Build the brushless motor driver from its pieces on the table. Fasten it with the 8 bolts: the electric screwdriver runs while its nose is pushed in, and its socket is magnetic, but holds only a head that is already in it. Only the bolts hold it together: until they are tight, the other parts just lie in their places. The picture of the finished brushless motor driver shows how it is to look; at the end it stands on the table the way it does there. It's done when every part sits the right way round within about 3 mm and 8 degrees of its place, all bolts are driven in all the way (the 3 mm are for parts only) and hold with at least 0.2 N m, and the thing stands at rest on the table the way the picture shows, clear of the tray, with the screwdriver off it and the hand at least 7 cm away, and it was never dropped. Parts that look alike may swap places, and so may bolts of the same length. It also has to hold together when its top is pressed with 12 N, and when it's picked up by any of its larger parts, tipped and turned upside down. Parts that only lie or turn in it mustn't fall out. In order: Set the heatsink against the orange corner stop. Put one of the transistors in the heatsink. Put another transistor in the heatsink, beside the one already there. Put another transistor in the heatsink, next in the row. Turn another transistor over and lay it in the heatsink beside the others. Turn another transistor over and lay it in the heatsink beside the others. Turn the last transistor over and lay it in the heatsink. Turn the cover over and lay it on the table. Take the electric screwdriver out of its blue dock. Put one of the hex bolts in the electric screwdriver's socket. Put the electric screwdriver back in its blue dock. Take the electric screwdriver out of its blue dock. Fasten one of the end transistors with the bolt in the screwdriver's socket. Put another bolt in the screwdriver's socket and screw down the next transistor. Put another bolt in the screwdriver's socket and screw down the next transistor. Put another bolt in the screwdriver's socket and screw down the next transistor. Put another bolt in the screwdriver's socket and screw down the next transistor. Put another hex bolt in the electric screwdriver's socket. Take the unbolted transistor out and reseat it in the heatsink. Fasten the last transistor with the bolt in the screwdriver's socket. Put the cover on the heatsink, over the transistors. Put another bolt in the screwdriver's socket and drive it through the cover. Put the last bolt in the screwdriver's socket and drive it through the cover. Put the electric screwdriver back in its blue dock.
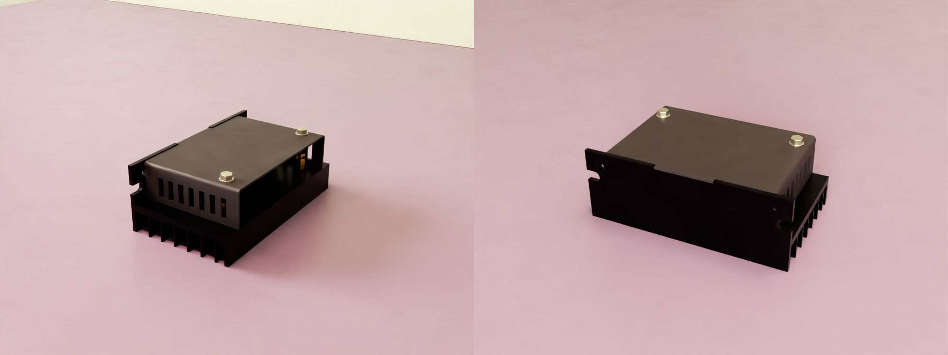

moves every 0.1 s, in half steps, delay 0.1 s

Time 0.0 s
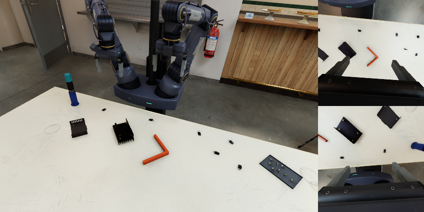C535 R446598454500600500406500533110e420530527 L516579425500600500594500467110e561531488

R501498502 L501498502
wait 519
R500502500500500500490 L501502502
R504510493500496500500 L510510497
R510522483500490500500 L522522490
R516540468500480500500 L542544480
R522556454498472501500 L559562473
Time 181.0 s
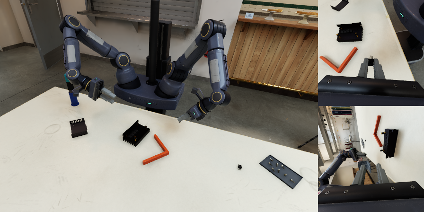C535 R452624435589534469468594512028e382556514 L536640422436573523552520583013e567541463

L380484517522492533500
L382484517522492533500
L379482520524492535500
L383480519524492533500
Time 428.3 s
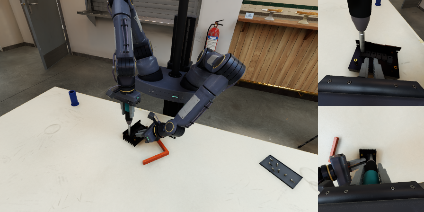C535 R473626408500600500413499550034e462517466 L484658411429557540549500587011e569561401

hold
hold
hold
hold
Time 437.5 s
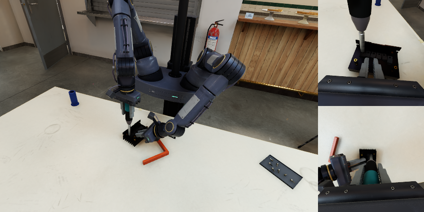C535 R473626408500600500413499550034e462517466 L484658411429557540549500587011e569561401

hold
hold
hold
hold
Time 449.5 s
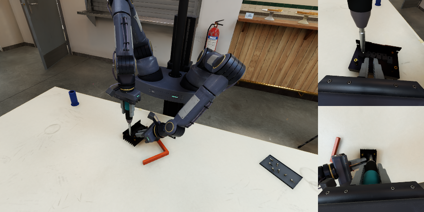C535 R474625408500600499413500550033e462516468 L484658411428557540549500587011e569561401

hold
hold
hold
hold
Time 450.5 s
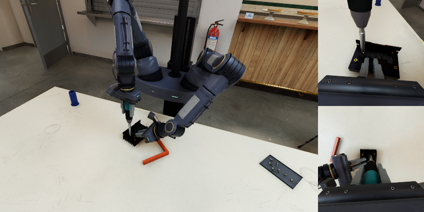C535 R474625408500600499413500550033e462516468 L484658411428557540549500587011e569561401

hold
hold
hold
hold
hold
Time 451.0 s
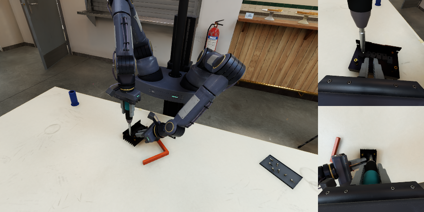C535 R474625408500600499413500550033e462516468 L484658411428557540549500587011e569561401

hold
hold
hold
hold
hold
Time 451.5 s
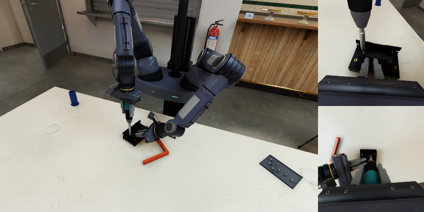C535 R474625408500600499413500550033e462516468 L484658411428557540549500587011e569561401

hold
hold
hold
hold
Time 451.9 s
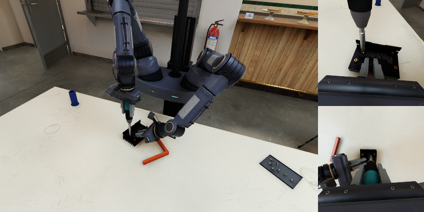C535 R474625408500600499413500550033e462516468 L484658411428557540549500587011e569561401

hold
hold
hold
hold
hold
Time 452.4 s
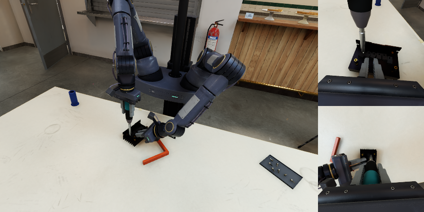C535 R474625408500600499413500550033e462516468 L484658411428557540549500587011e569561401

hold
hold
hold
hold
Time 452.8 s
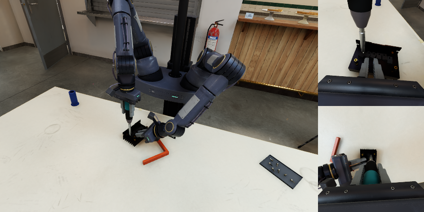C535 R474625408500600499413500550033e462516468 L484658411428557540549500587011e569561401

hold
hold
hold
hold
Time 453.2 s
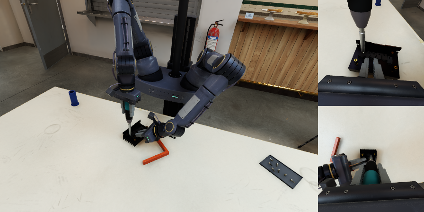C535 R474625408500600499413500550033e462516468 L484658411428557540549500587011e569561401

hold
hold
hold
hold
hold
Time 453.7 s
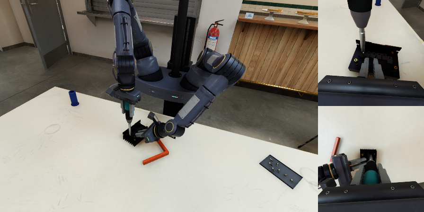C535 R474625408500600499413500550033e462516468 L484658411428557540549500587011e569561401

hold
hold
hold
hold
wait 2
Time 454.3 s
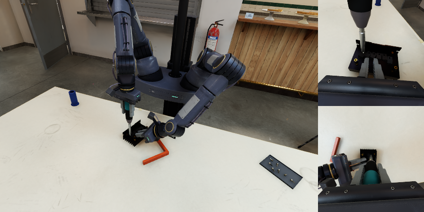C535 R474625408500600499413500550033e462516468 L484658411428557540549500587011e569561401

hold
hold
hold
hold
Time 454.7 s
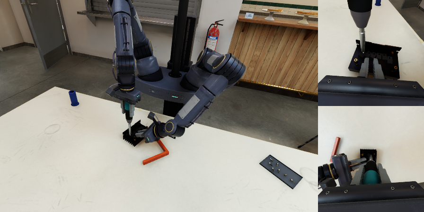C535 R474625408500600499413500550033e462516468 L484658411428557540549500587011e569561401

hold
hold
hold
hold
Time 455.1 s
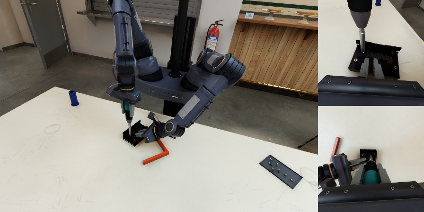C535 R474625408500600499413500550033e462516468 L484658411428557540549500587011e569561401

hold
hold
hold
hold
hold
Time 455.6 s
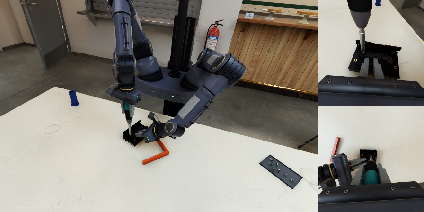C535 R474625408500600499413500550033e462516468 L484658411428557540549500587011e569561401

hold
hold
hold
hold
hold
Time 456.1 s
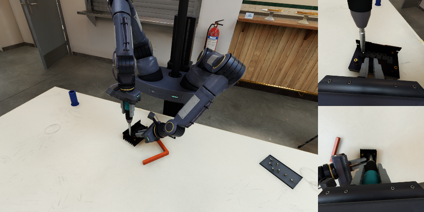C535 R474625408500600499413500550033e462516468 L484658411428557540549500587011e569561401

hold
hold
hold
hold
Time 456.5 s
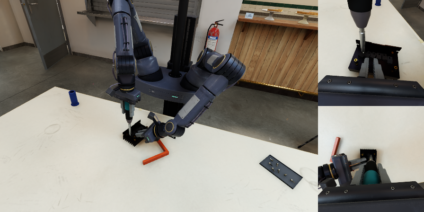C535 R474625408500600499413500550033e462516468 L484658411428557540549500587011e569561401

hold
hold
hold
hold
hold
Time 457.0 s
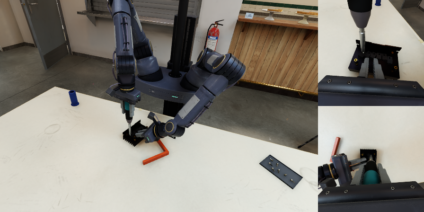C535 R474625408500600499413500550033e462516468 L484658411428557540549500587011e569561401

hold
hold
hold
hold
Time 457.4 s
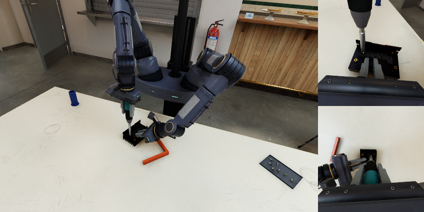C535 R474625408500600499413500550033e462516468 L484658411428557540549500587011e569561401

hold
hold
hold
hold
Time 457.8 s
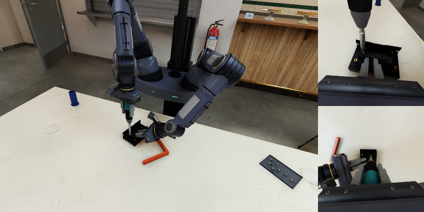C535 R474625408500600499413500550033e462516468 L484658411428557540549500587011e569561401

hold
hold
hold
hold
hold
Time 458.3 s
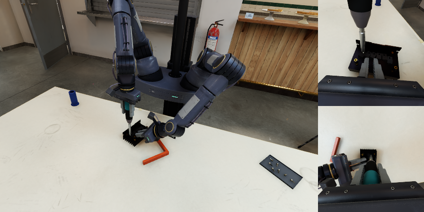C535 R474625408500600499413500550033e462516468 L484658411428557540549500587011e569561401

hold
hold
hold
hold
hold
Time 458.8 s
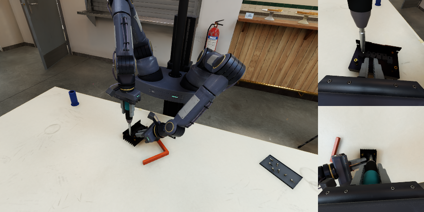C535 R474625408500600499413500550033e462516468 L484658411428557540549500587011e569561401

hold
hold
hold
hold
hold
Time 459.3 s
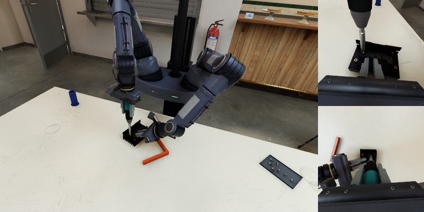C535 R474625408500600499413500550033e462516468 L484658411428557540549500587011e569561401

hold
hold
hold
hold
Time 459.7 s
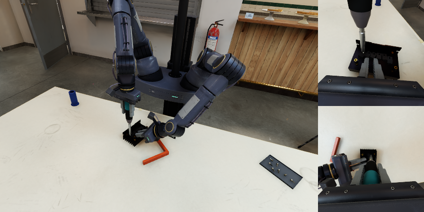C535 R474625408500600499413500550033e462516468 L484658411428557540549500587011e569561401

hold
R501498502
hold
R499496502
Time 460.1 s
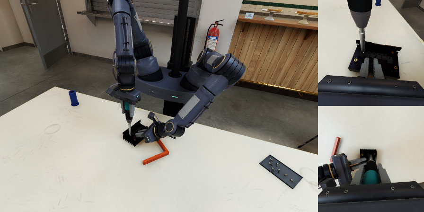C535 R474625408500600499413500550033e462516468 L484658411428557540549500587011e569561401

hold
R499498502
R498498501
hold
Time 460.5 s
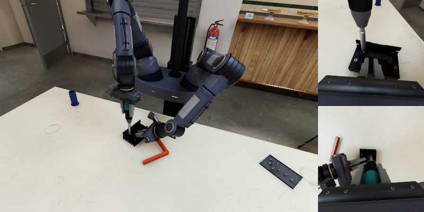C535 R473625408500600500413500550033e462516468 L484658411429557540549500587011e569561401

R499496502
R499496502
hold
R498496501
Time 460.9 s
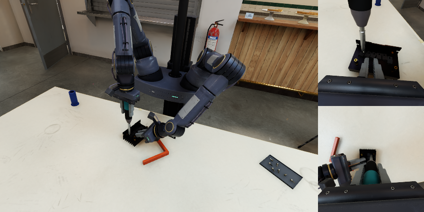C535 R473625408500600500413500550033e462516468 L484658411429557540549500587011e569561401

R498496501
hold
hold
hold
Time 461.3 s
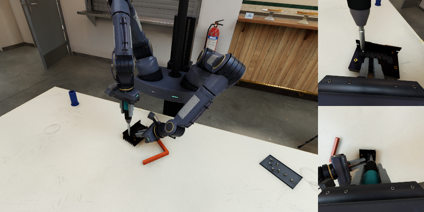C535 R473625408500600500413500550033e462516468 L484658411429557540549500587011e569561401

hold
hold
hold
hold
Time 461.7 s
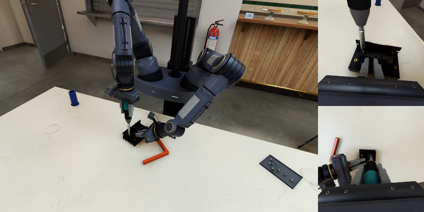C535 R473625408500600500413500550033e462516468 L484658411429557540549500587011e569561401

hold
hold
hold
hold
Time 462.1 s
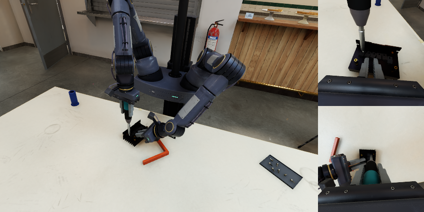C535 R473625408500600500413500550033e462516468 L484658411429557540549500587011e569561401

hold
hold
hold
hold
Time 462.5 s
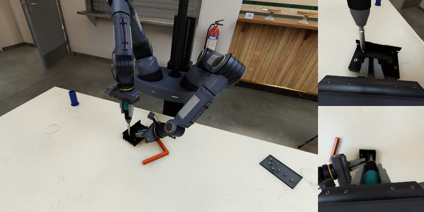C535 R473625408500600500413500550033e462516468 L484658411429557540549500587011e569561401

hold
hold
hold
hold
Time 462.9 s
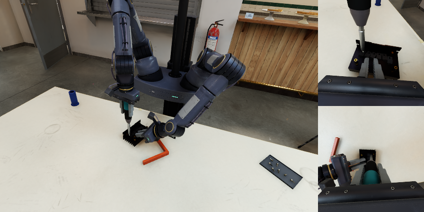C535 R473625408500600500413500550033e462516468 L484658411429557540549500587011e569561401

hold
hold
hold
hold
hold
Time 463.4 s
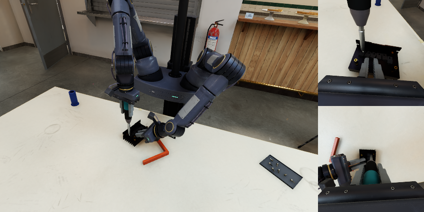C535 R473625408500600500413500550033e462516468 L484658411429557540549500587011e569561401

hold
hold
hold
hold
hold
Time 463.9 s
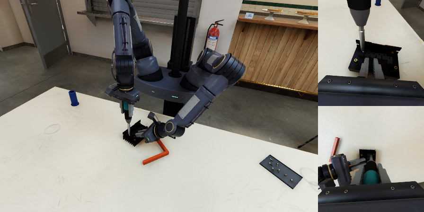C535 R473625408500600500413500550033e462516468 L484658411429557540549500587011e569561401

hold
hold
hold
hold
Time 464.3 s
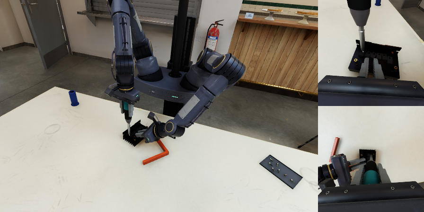C535 R473625408500600500413500550033e462516468 L484658411429557540549500587011e569561401

hold
hold
hold
hold
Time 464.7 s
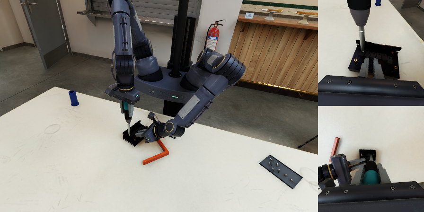C535 R473625408500600500413500550033e462516468 L484658411429557540549500587011e569561401

hold
hold
hold
hold
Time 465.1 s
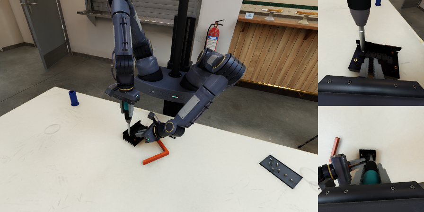C535 R473625408500600500413500550033e462516468 L484658411429557540549500587011e569561401

hold
hold
hold
hold
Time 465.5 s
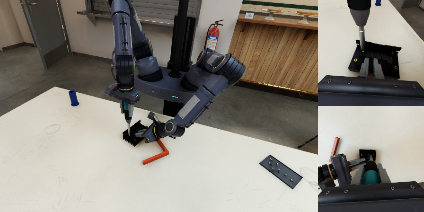C535 R473625408500600500413500550033e462516468 L484658411429557540549500587011e569561401

hold
R499496502
R499494502
R501490502
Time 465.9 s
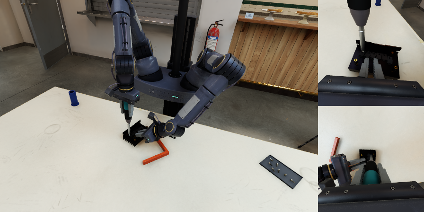C535 R472625408500600500413500550033e462516468 L484658411429557540549500587011e569561401

R501482502
R501470502
R500456500
R500440500
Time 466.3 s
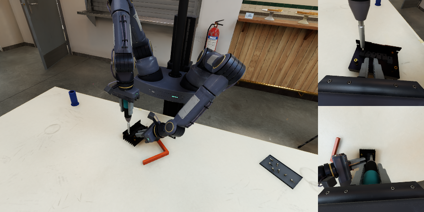C535 R472622408500600500413500550033e461514470 L484658411429557540549500587011e569561401

R499426502
R490428509
R480442518500498500500
R457460533500494500500
